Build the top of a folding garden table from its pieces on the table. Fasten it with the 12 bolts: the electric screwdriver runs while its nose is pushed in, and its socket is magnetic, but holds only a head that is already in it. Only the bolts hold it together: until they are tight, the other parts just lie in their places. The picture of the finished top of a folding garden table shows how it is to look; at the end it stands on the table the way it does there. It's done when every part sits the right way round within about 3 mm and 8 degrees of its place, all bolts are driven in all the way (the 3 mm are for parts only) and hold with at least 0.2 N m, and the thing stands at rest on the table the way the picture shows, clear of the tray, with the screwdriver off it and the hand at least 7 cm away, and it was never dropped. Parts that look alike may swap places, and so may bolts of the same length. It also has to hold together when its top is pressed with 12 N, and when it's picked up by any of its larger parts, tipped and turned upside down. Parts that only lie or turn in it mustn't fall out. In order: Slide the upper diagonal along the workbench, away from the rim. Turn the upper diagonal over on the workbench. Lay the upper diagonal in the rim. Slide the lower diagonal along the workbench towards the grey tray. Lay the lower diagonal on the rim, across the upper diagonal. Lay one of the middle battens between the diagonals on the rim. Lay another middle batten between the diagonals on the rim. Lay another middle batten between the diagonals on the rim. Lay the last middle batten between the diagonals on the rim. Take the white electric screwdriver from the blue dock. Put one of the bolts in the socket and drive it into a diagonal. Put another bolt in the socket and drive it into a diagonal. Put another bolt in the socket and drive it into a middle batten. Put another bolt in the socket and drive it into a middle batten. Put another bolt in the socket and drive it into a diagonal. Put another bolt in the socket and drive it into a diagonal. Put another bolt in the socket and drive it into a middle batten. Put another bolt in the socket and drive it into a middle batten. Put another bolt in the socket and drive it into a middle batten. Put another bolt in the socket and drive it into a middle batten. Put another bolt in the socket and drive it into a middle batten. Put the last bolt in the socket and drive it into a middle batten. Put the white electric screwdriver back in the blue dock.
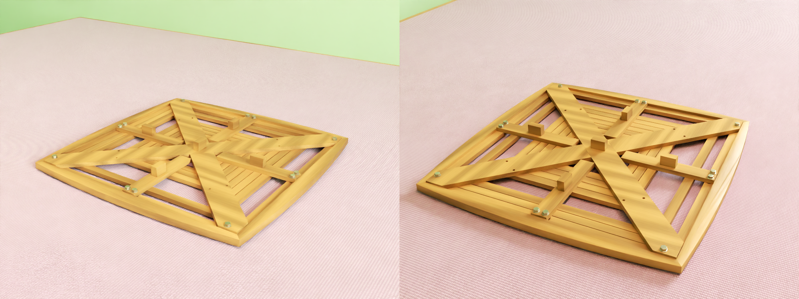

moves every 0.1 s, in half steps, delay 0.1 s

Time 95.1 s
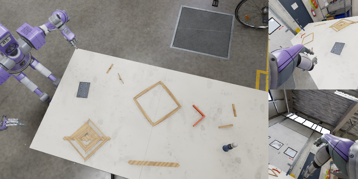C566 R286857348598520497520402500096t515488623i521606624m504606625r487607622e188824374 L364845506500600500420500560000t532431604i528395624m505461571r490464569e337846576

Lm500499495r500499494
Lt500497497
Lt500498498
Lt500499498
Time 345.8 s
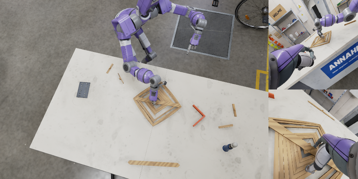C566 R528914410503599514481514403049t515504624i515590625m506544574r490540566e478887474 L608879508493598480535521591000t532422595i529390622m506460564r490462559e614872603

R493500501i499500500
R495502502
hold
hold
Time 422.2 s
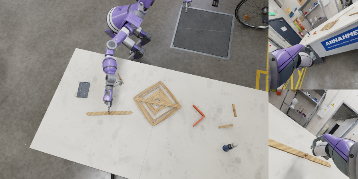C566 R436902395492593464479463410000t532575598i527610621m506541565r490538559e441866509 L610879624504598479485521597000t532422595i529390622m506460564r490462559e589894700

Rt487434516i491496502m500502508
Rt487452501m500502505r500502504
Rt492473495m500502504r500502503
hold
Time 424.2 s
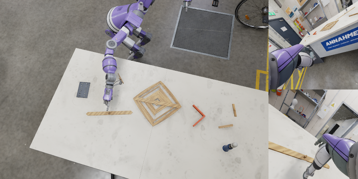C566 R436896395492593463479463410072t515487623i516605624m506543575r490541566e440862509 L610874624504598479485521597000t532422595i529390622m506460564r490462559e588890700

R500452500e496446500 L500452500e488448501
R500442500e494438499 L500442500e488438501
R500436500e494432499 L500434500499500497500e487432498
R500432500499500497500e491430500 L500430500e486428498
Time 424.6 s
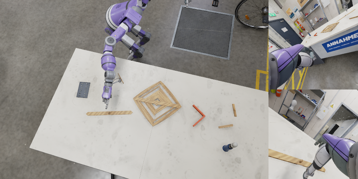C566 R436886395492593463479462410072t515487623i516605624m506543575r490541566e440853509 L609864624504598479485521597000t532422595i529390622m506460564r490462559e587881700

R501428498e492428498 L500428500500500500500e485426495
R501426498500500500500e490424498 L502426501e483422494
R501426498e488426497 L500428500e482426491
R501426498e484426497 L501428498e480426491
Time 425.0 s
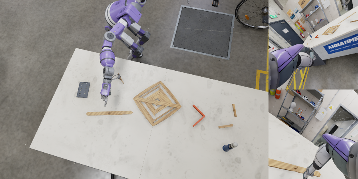C566 R436869395492592463479462410072t515487623i516605624m506543575r490541566e440835510 L610847624504598479485521597000t532422595i529390622m506460564r490462559e586862700

R501434498e482432496 L501436498e479434488
R501440498e480436495 L502440501e479440488
R501448498e480444495 L502448501e478448490
R499458497e478450494 L500458500e478456490
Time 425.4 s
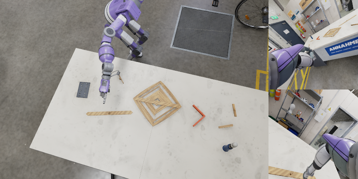C566 R436856395492592463479462410072t515487623i516605624m506543575r490541566e440823510 L610834624504598479485521597000t532422595i529390622m506460564r490462559e585849699

R500468496e481460493 L501468498e479466488
R502478496502500501500e481468493 L501478498e481478489
Re483480494 Le483488490
R501498498e487490496 L502500501e486498491
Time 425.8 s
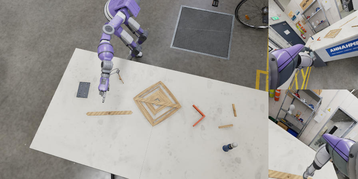C566 R436851395492593463479462410072t515487623i516605624m506543575r490541566e439818509 L610829624504598479485522596000t532422595i529390622m506460564r490462559e584845698

L500502500502500501500
L500502500
hold
hold
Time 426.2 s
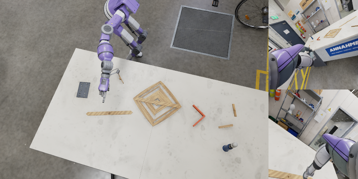C566 R437852394492593463479463410072t515487623i516605624m506543575r490541566e438818509 L610830624504598480485521597000t532422595i529390622m506460564r490462559e583845697

hold
B501499498
B506494488
B513486471
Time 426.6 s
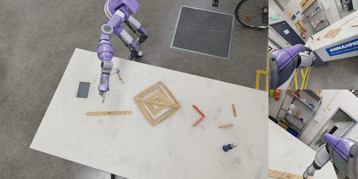C566 R436851395492593463478462410072t515487623i516605624m506543575r490541566e438817509 L610830624504598480485521597000t532422595i529390622m506460564r490462559e583845697

B520478453
B525471441
L500500496500500500500 B529467433
L499498497 B529467434
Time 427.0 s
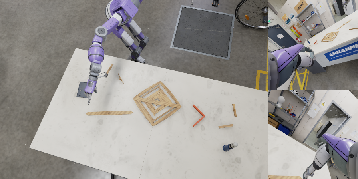C566 R402851389486593465464462415072t515487623i516605624m506543575r490541566e423817502 L612830587500598479501521598000t532422595i529390622m506460564r490462559e598845663

B527470438
B522476449
B514484466
B506492484
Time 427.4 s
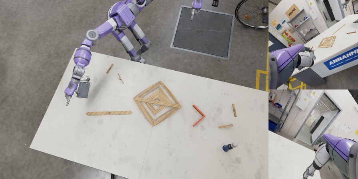C566 R371852389481593468451463421072t515487623i516605624m506543575r490541566e409817498 L608830552497598480516520597000t532422595i529390622m506460564r490462559e606845631

B505496489
B512494478
B522489459
B531483444
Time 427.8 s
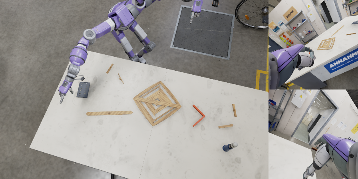C566 R359851393479593469446462425072t515487623i516605624m506543575r490541566e404817498 L606830541496598479522521595000t532422595i529390622m506460564r490462559e609845618

B536479435
B538478432
B536480434
L500500500 B530483445
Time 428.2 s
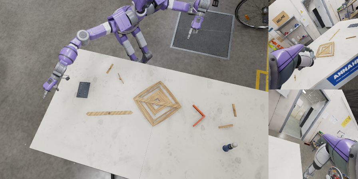C566 R328852402473593474433463436072t515487623i516605624m506543575r490541566e391817498 L598830501492598481540521589000t532422595i529390622m506460564r490462559e615845577

B523487457
B513493476
hold
hold
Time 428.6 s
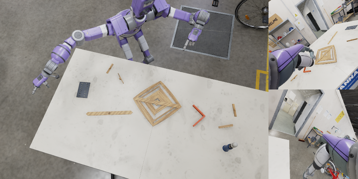C566 R314852409471593476428463442072t515487623i516605624m506543575r490541566e386817499 L592830484490598482547521586000t532422595i529390622m506460564r490462559e615845558

hold
hold
hold
hold
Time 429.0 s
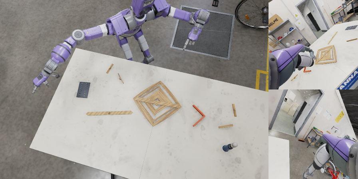C566 R314851409471593476428462442072t515487623i516605624m506543575r490541566e386817499 L592830485490598481547521586000t532422595i529390622m506460564r490462559e615845559

hold
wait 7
R510504498502496501500t499511501i499495501
R529512494504488502500t500517502i499490502
R549522490505480503500t500516501i500488501
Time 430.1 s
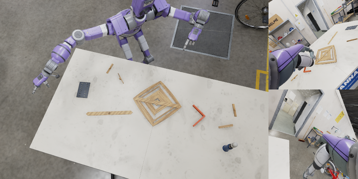C566 R316852409471593476429463440065t515493624i515602625m506543575r490541566e385816500 L592830485490598481547521586000t532422595i529390622m506460564r490462559e615845559

R564530486508474502500t500513500i500487500
R571534485510472502500t500512500i500489500
R576532485512472503500t500513500i500488500
R574532484509472504500t500512500i500488500
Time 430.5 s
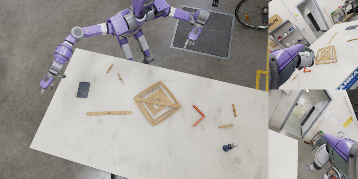C566 R329858406473593477442465426039t515511624i515586625m506543575r490541566e384814505 L592830485490598481547521586000t532422595i529390622m506460564r490462559e615845559

R574534484509470504500t500510500i500489500
R573536482509470504500t500508500i500488500
R573534482511470505500t500508500i500489500
R573532482509472504500t500502499i500495499m500500499
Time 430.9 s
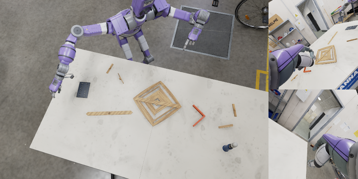C566 R344865403474594478460469414020t515523625i515572626m506543575r490541566e384813506 L592830485490598481547521586000t532422595i529390622m506460564r490462559e615845559

R574532484509472504500t501512497i501487497m500500497r500500498
R571534485509472504500t502522494i503478493r500500497
R572534483508470506500t503526491i504475490m500500497r500500497
R572534483508470506500t502520493i503482493m500500497r500500497
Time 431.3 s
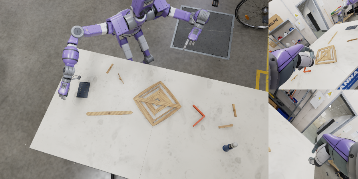C566 R360872399475594479480473406000t516539621i517553621m506543572r490541564e384814504 L592830485490598481547521586000t532422595i529390622m506460564r490462559e615845559

R572532483508472506500t499487504i498514505m500500502r500500503
R574532484508472506500m500500502
R573532486506472507500
R575536487506472507500i499505501m500500502r500500501
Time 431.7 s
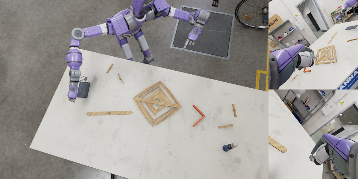C566 R373878396475594479499478402003t516534623i516560624m506543572r490540565e385815501 L592830485490598481547521586000t532422595i529390622m506460564r490462559e615845559

R573536486507472508500
R570536483507472508500
R570532483506470507500
R571532485506470507500
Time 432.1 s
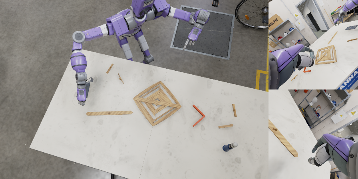C566 R390886393473594478523484404011t515528624i515565625m507543574r490540566e387821495 L592830485490598481547521586000t532422595i529390622m506460564r490462559e615845559

R573532486505472509500
R575536487505472509500
R573534486505472509500
R571532485505472509500
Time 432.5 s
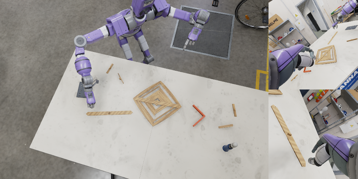C566 R405893390472593475543489411011t515528624i515565626m507543574r490540566e389827490 L592830485490598481547521586000t532422595i529390622m506460564r490462559e616845559

R570530483505472509500
R572532483505472509500
R574534484505470509500
R569532486502474510500
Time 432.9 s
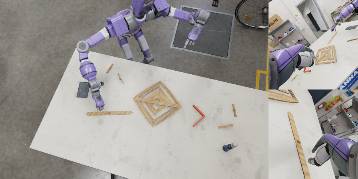C566 R420900386472592473561496421011t515528624i515565626m507543574r490540566e394835483 L592830485490598481547521586000t532422595i529390622m506460564r490462559e615845559

R561526487503476508500
R540516490502484505500
R520508496
hold
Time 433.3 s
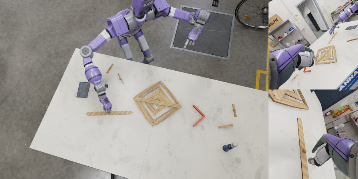C566 R431904384471591471572501431011t515528624i515565626m507543574r490540566e398841479 L592830485490598481547521586000t532422595i529390622m506460564r490462559e616845559

hold
hold
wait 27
R505508498
R513522495
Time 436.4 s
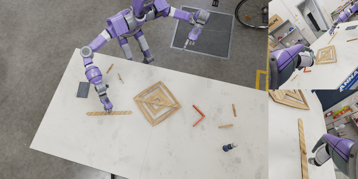C566 R431904384471591470572500431011t515528624i515565626m507543574r490540566e398841479 L592830485490598481547521586000t532422595i529390622m506460564r490462559e615845559

R517534493
R515536492499502502500e516514485
R511534496
R505524498
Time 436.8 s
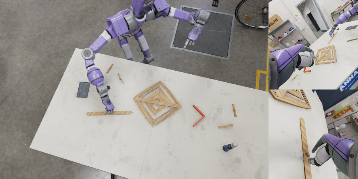C566 R434911382470591470572501430011t515528624i515565626m507543574r490540566e401844476 L592830485490598481547521586000t532422595i529390622m506460564r490462559e616845559

R502518501
hold
hold
Rt500501500i500499500
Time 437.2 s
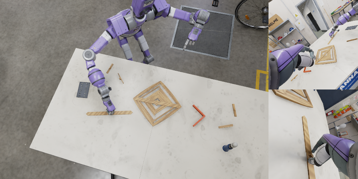C566 R434914382470591470572501430011t515528624i515565626m507543574r490540566e402845476 L592830485490598481547521586000t532422595i529390622m506460564r490462559e616845559

Rt500506500i501495500
Ri500495500
Ri500494500
Rt499505500i500495500
Ri501494500
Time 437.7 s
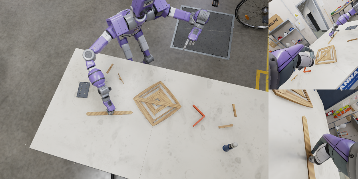C566 R434914382470591470572501430003t515534624i516559626m507543574r490540566e402845476 L592830485490598481547521586000t532422595i529390622m506460564r490462559e616845559

Rt500504500i501494500
Rt500500499i501494500
Rt501504498i501496498m500500499
Rt501507498i501494497m500500497r500500497
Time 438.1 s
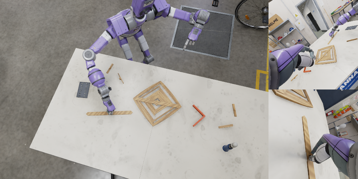C566 R435914382470591470572501430000t515536625i516556627m506543574r490540566e402845476 L592830485490598481547521586000t532422595i529390622m506460564r490462559e616845559

hold
Rt500508498m500500497r500500497
Ri501493498m500500497r500500497
Rm500500497
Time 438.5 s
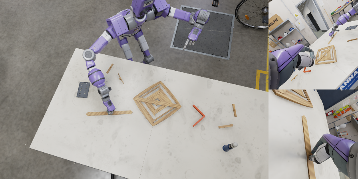C566 R434914382470591470572501430000t515537624i516556626m507543571r490540563e402845476 L592830485490598481547521586000t532422595i529390622m506460564r490462559e616845559

Rt501506499m500500497r500501497
hold
Rm500501498
hold
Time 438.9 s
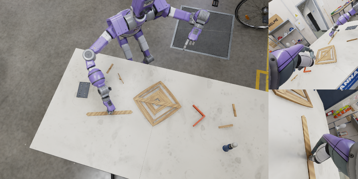C566 R434914382470591470572501430000t515537625i516556626m507543568r490541559e402845476 L592830485490598481547521586000t532422595i529390622m506460564r490462559e616845559

hold
hold
hold
R500484500 L495504496
R501464498 L490510489
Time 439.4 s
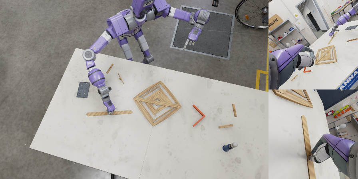C566 R434913382470591470572501430000t515537625i516556626m507544567r490541559e401845476 L592830485490598481547521586000t532422595i529390622m506460564r490462559e615845559

R519448502500492500500 L484518483
R544446510502482501500 L478524476
R568460519502472501500 L473530469497502501500
R585482523501466498500 L471534464
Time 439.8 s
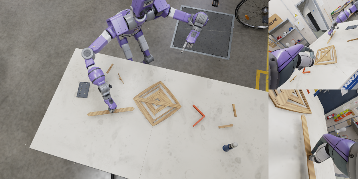C566 R442903384473591467579501439000t515537625i516556626m507544567r490541559e401842476 L587835480490598481547521585000t532422595i529390622m506460564r490462559e614848556

R597496524501462498500 L468536460
R598498522500462500500 L466538459499502502500
R599498520500462500500 L465538461
R598500522501460498500 L463538460497500501500
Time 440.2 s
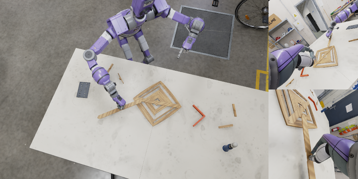C566 R463902388483591461593501462000t515537625i516556626m507544567r490541559e405846473 L580843472489597481548522585000t532422595i529390622m506460564r490462559e611852551

R596500521499460497500 L466536459497500501500
R594500521501460498500 L464538459497502501500
R592502522500462500500e543516474 L466536459
R595502523500462500500 L464536459
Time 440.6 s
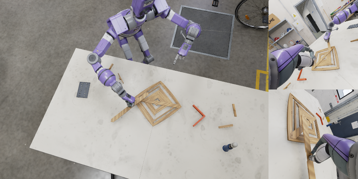C566 R481902392494591459599500487000t515537625i516556626m507544567r490541559e411849469 L574849464488597479549524584000t532422595i529390622m506460564r490462559e609856547

R593500522501462498500 L468534460497500501500
R595500523501462498500 L467536462
R595500523501462498500 L470534466497502501500
R593504522500462500500 L474528472
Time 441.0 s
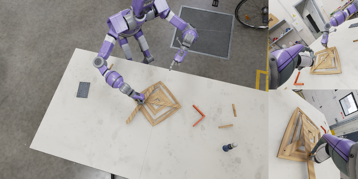C566 R504903397508591459598500518000t515537625i516555626m507544567r490541559e425854462 L566857455488597478549525584000t532422595i529390622m506460564r490462559e603860541

R597502520498462499500e576510474 L480524477
R599502520498462499500 L484518482497500501500
R597500520500462500500 L490512489
R591502519500464500500 L495504496
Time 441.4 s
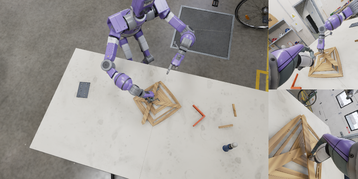C566 R524903402519591462590500544000t515537625i516555626m507544567r490541559e443856457 L562861451487597478549526583000t532422595i529390622m506460564r490462559e601863539

R566512514500474500500
R536530508500486500500
R511530501500496500500
hold
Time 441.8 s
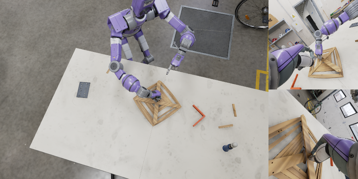C566 R534907404523591465583500555000t515537625i516555626m507544567r490541559e453858456 L562861451487597477549526583000t532422595i529390622m506460564r490462559e601863539

hold
Ri501494498
hold
hold
